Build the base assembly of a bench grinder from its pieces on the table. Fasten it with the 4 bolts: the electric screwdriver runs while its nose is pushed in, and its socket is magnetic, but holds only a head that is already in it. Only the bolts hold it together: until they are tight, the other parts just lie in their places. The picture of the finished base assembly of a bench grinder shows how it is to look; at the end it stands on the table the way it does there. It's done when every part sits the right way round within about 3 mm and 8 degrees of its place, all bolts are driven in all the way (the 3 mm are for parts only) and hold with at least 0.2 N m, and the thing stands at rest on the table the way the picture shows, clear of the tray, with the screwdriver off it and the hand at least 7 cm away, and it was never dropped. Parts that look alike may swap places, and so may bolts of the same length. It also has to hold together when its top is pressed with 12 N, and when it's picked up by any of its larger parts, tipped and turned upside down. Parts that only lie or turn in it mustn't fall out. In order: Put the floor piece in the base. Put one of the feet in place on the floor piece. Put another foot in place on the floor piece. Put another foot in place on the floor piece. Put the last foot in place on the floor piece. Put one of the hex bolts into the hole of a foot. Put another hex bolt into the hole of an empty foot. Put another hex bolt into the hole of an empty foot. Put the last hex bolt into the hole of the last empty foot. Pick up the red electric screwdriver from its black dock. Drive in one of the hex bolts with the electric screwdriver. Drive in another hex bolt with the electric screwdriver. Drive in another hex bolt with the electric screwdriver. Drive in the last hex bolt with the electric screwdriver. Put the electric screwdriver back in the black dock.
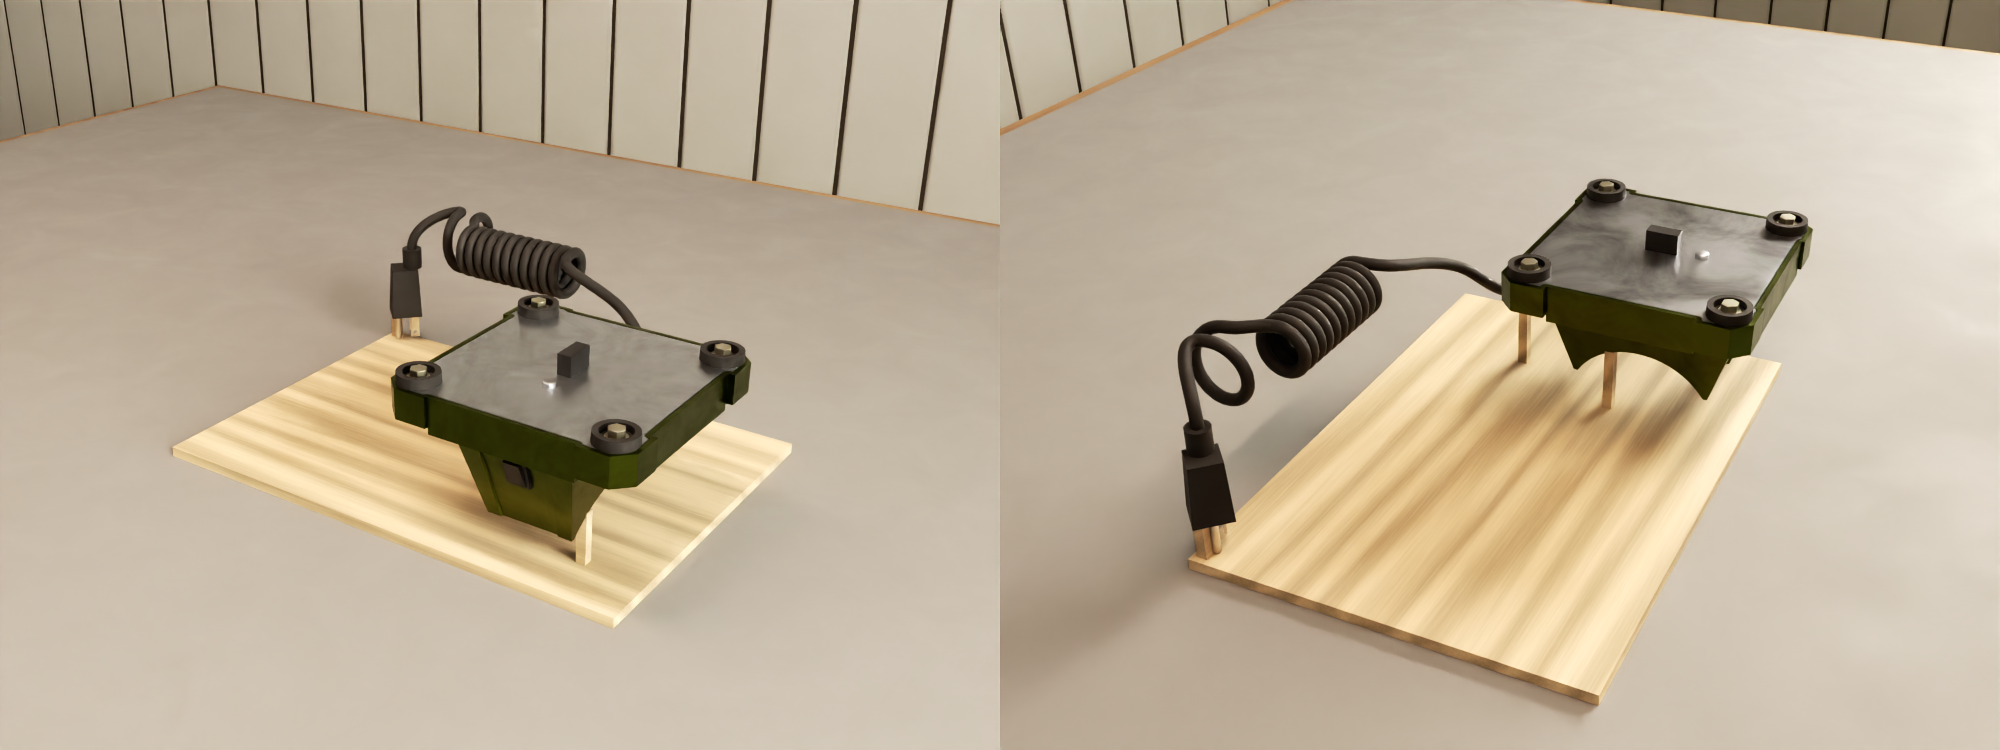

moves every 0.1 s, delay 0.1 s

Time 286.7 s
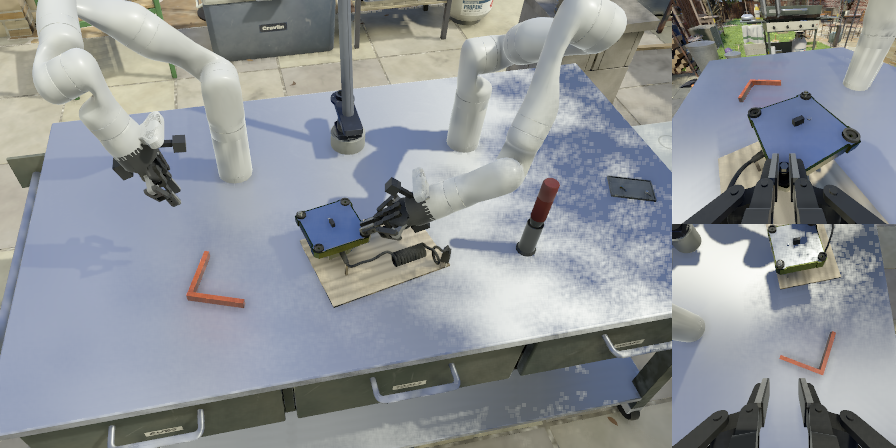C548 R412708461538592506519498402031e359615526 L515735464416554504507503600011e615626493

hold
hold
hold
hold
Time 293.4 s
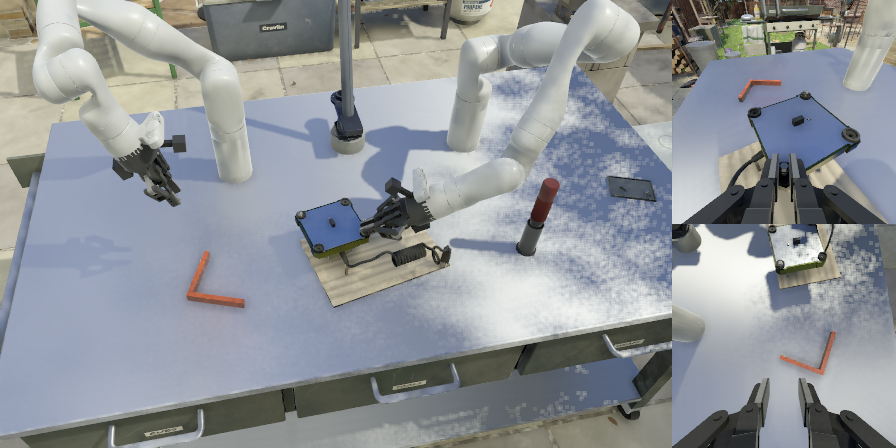C548 R412708461538592506519498402031e359615526 L515735464416554504507503600011e622630492

hold
hold
hold
hold
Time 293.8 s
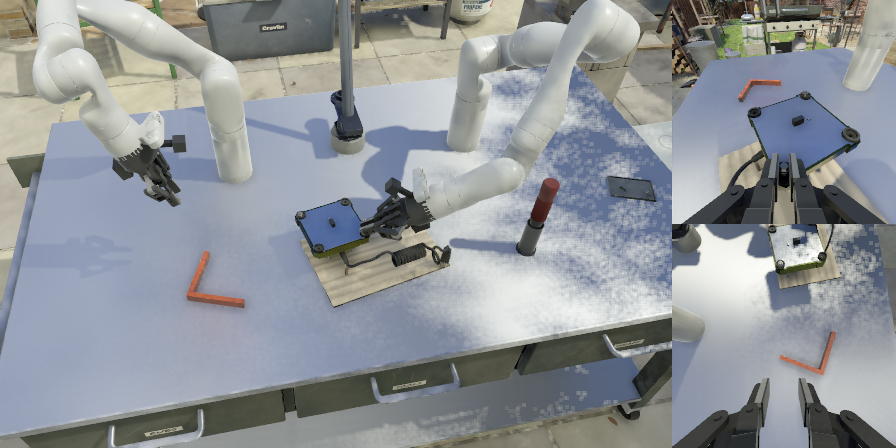C548 R412708461538592506519498402031e359615526 L515735464416554504507503600011e622630492

hold
hold
hold
hold
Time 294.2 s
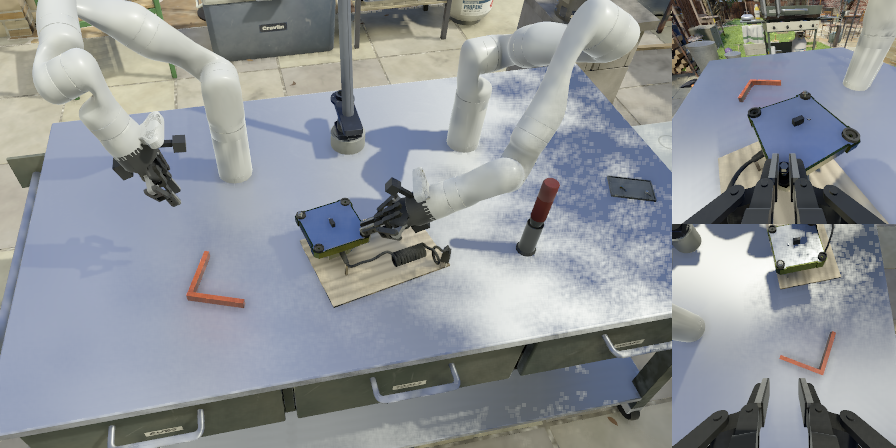C548 R412708461538592506519498402031e359615526 L515735464416554504507503600011e622630492

hold
hold
hold
L499500500
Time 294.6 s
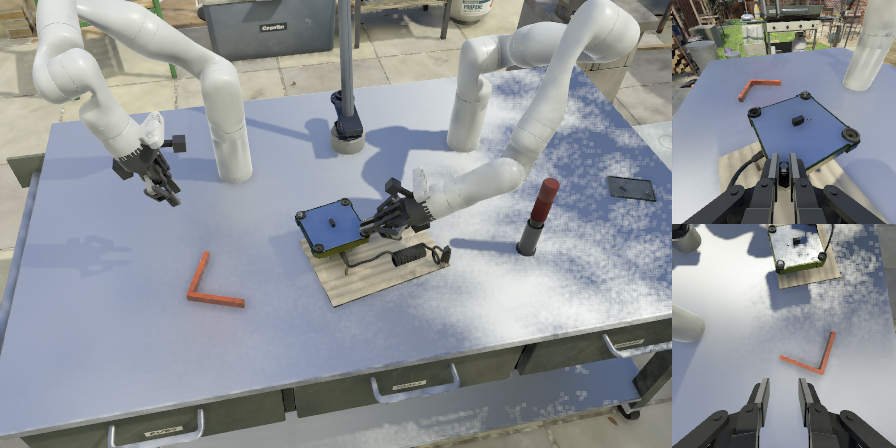C548 R412708461538592506519498402031e359615526 L515735464416554504507503600011e622630492

hold
L499500500500500500515
L499500500500500500505
hold
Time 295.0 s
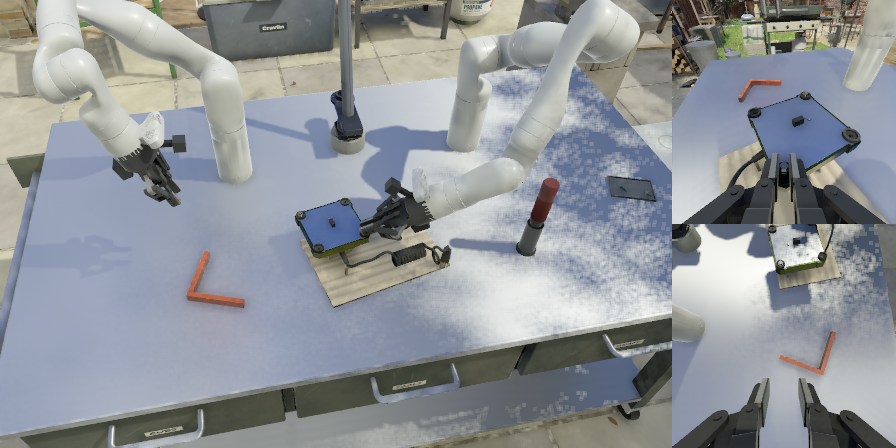C548 R412708461538592506519498402031e359615526 L515735464416554504507503600011e622630492

hold
hold
hold
hold
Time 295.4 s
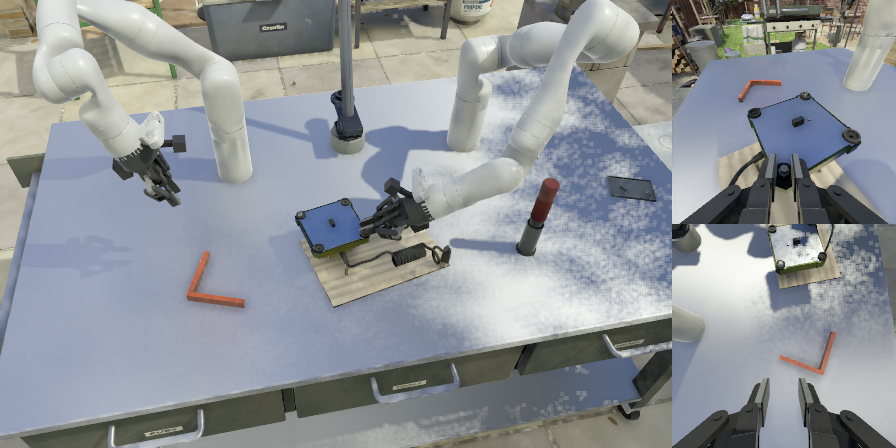C548 R412708461538592506519498402031e359615526 L515735464416554504507503600016e622630492

hold
hold
hold
hold
